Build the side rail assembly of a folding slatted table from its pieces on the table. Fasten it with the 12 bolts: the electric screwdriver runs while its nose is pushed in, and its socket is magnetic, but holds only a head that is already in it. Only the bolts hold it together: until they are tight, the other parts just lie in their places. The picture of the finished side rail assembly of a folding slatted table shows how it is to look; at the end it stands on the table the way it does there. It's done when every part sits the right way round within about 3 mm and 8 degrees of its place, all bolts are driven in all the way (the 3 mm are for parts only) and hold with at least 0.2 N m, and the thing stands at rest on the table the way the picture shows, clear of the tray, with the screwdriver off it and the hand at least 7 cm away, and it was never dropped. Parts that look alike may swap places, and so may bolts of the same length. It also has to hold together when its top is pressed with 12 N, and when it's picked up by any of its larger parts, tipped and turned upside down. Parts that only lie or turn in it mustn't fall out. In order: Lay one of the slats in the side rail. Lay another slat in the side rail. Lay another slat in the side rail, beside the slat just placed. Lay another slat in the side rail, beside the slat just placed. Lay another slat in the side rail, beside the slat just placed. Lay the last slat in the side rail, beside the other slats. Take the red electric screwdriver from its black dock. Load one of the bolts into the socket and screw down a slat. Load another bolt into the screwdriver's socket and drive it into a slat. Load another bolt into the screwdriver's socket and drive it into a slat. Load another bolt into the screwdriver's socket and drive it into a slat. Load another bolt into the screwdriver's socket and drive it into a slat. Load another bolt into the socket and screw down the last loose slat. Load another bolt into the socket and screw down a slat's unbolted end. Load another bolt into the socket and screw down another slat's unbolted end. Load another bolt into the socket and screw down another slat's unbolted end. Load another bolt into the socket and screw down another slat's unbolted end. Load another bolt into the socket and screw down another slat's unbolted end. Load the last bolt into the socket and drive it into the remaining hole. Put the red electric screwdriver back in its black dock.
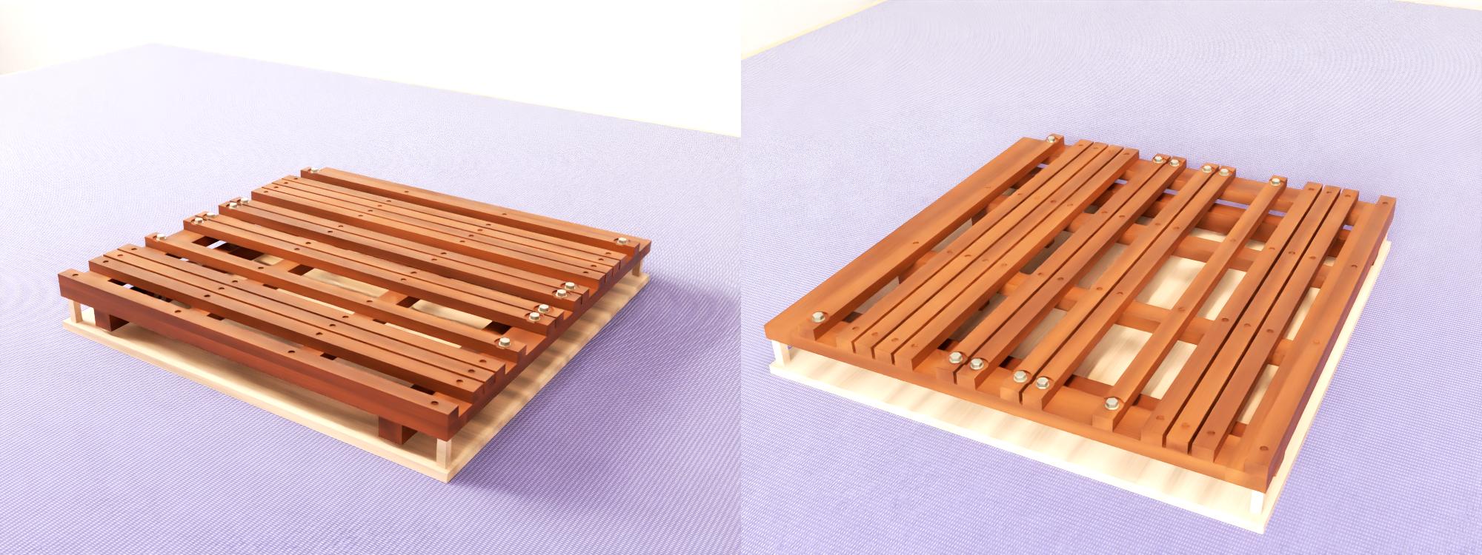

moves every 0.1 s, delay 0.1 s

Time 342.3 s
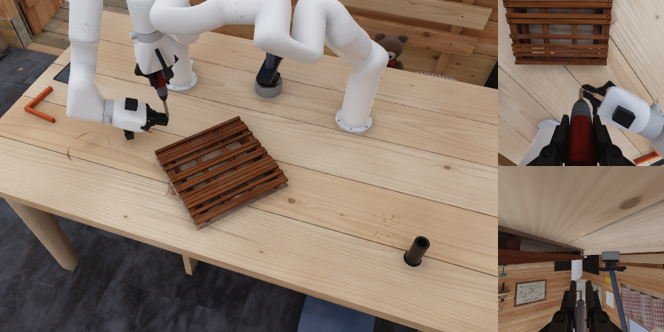C552 R430765504592537515484500599012e408656546 L434725504501600500414501449032e539671496

R488498499500500501500 L502485499
R480498502501500503500 L507483498
R472497506501500505497 L514485496
R459497509502501508500 L525488494
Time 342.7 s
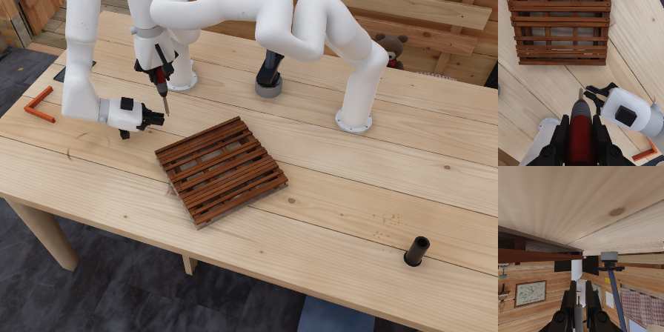C552 R425765504591539515484499599012e407656547 L435720503501600500414501450032e540670497

R451497512503502511500 L533488491
R448497515503502512500 L538489490
R449497518503501513500 L542493490
R449497520503502513500 L545495488e546473511
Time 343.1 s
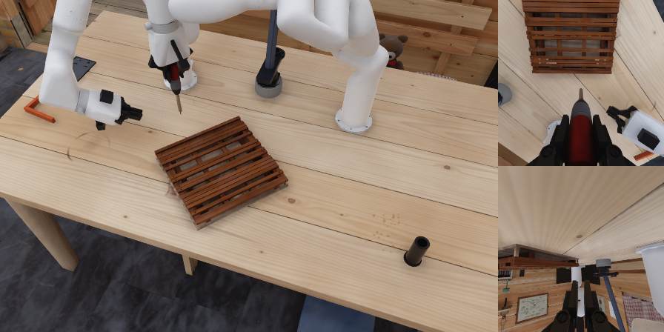C552 R406763509585551514487494599008e406655550 L448715500500600500414500450032e554659496

R450497520503502514500 L545499488
R451499522503502514500 L544503488
R451499523503502514500 L544506490
R451500526503503515500 L547511488
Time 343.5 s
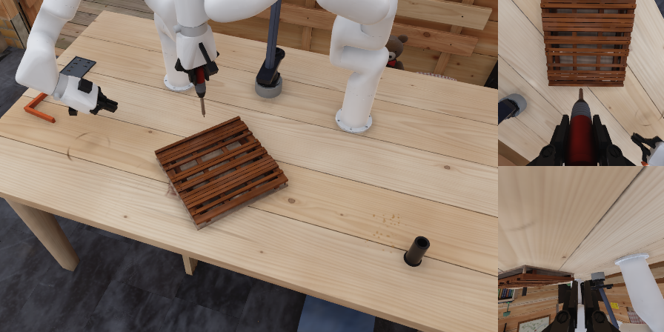C552 R384762518573566514493487599008e406653554 L467715495500600500414500450032e573648505

R454501526503503515500 L548515487
R456502527503503515500 L548517485
R456504529502504516500 L549520484
R459504528502504516500 L545522487499500500500
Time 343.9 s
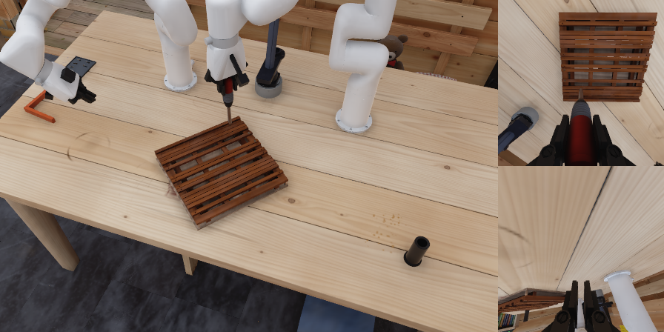C552 R363763529558580514501482598008e406652558 L487721490501600500414501450032e582647536

R462505530502504516500 L540521489
R464506532501504516500 L530516492
R467507533501504515500 L518511495
R469507536501504515500 L509506498
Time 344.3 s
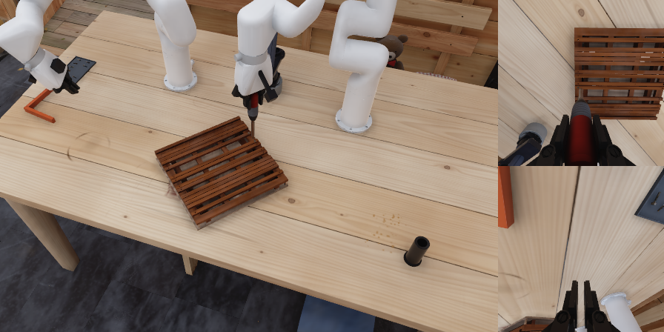C552 R346765542540591513511482598008e408651562 L504730485500600500414500450032e589650548

R472508537501504516500
R476509537500505516500
R478511538500505516500 L500499500
R481512537500504515500
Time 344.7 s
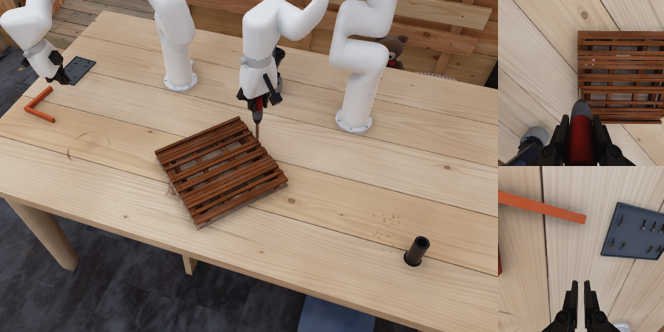C552 R334768558520597511522484596008e410650566 L506732485501600499414500450032e589650549

R483512539499504515500
R486511541499505516500
R489511541499505515500
R491512538498504514500
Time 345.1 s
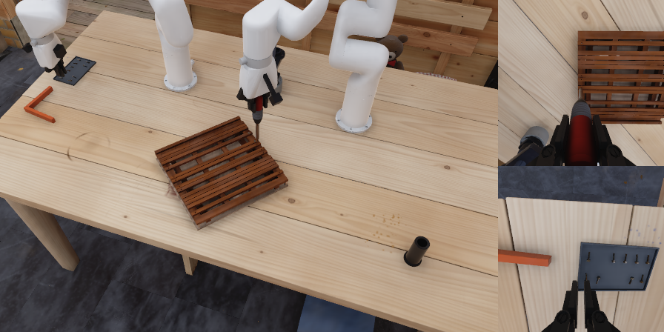C552 R326772575499599510532491594008e410649570 L506732485501600499414500450032e589650549

R492511535498504512500
R496510527499503509500
R497506515500501506500
R500504507500501503500
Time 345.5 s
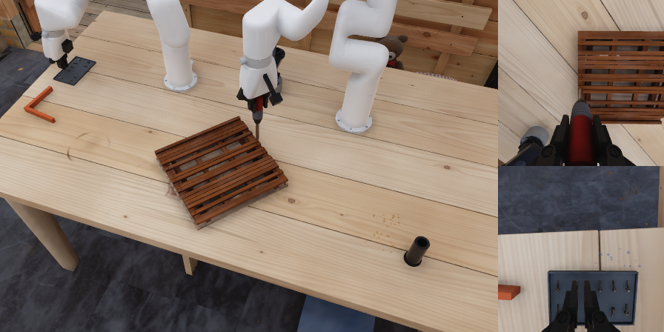C552 R322776590483598508538499593008e408650572 L506732485501600499414500450032e589650549

hold
hold
hold
hold
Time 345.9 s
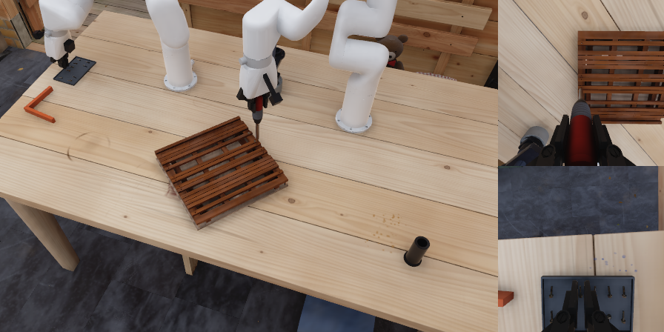C552 R322777592480598508539500592008e407650573 L506732485501600499414500450032e589650549

hold
hold
hold
hold
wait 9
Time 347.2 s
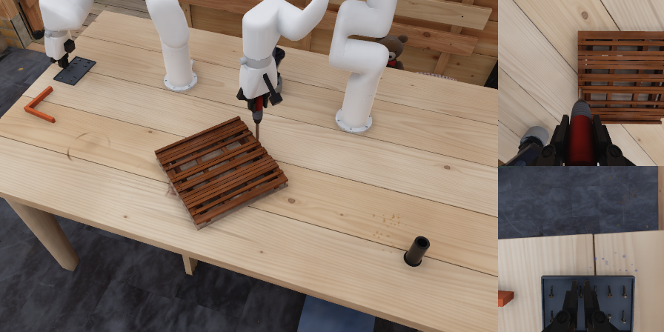C552 R322777592480598508539500592008e407650573 L506732485501600499414500450032e589650549

hold
hold
hold
hold
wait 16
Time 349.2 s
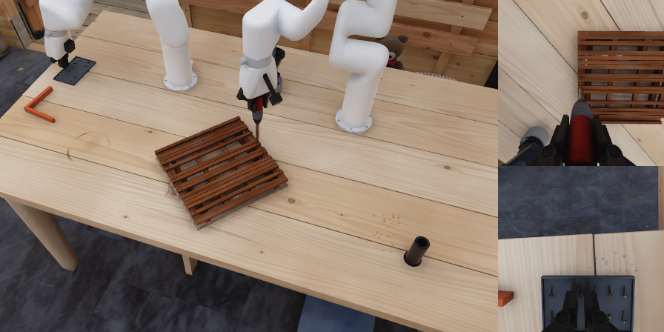C552 R322777592480598508539500592008e407650573 L506732485501600499414500450032e589650549

hold
hold
hold
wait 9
R500501500500499500500 L500500500
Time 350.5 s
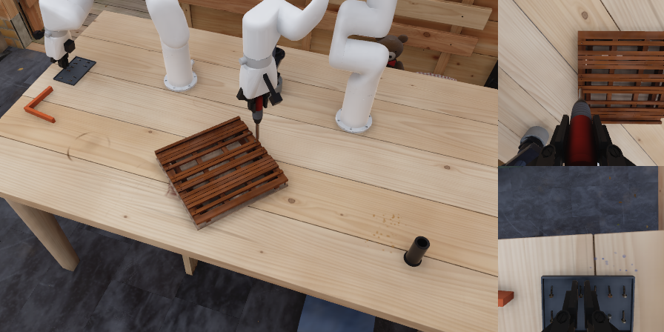C552 R322777592480598508539500592008e407650573 L506732485501600499414500450032e589650549

R500504500500498500500 L499502500
R500506499499497500500 L499504500
R500507499499497500500 L499504500500500499500
R500507500500497500500e495502505 L499504500
